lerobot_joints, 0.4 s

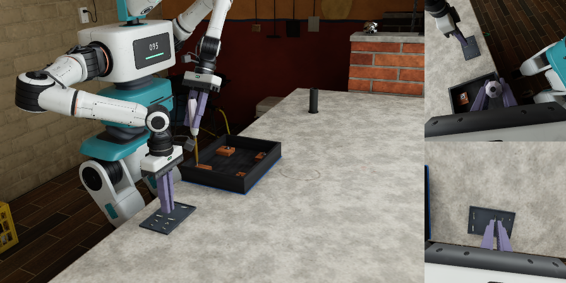R joints 91 68 -109 105 -95 73 38, 421 -362 45, 0 0 -100, 1 -100 0, 9. L joints 132 7 -129 113 -34 29 140, 332 -77 183, -9 -43 -90, -98 21 -1, 28. Torso joints 335. Base. Camera 1050 -1151 637, -48 80 -38, 87 49 -5
{"right_j1.pos": 90.7, "right_j2.pos": 68.2, "right_j3.pos": -108.5, "right_j4.pos": 105.4, "right_j5.pos": -94.8, "right_j6.pos": 72.8, "right_j7.pos": 37.5, "right_grip.pos": 7, "left_j1.pos": 131.5, "left_j2.pos": 7.4, "left_j3.pos": -128.6, "left_j4.pos": 113.3, "left_j5.pos": -34.1, "left_j6.pos": 28.7, "left_j7.pos": 139.8, "left_grip.pos": 22, "t1.pos": 334.7, "forward.pos": 0.0, "left.pos": 0.0, "turn_left.pos": 0.0}

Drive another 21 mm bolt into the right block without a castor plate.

{"right_j1.pos": 90.7, "right_j2.pos": 68.2, "right_j3.pos": -108.6, "right_j4.pos": 105.5, "right_j5.pos": -94.8, "right_j6.pos": 72.8, "right_j7.pos": 37.5, "right_grip.pos": 7, "left_j1.pos": 131.4, "left_j2.pos": 7.3, "left_j3.pos": -128.9, "left_j4.pos": 113.4, "left_j5.pos": -34.2, "left_j6.pos": 28.4, "left_j7.pos": 139.8, "left_grip.pos": 0, "t1.pos": 334.8, "forward.pos": 0.0, "left.pos": -0.1, "turn_left.pos": 0.0}
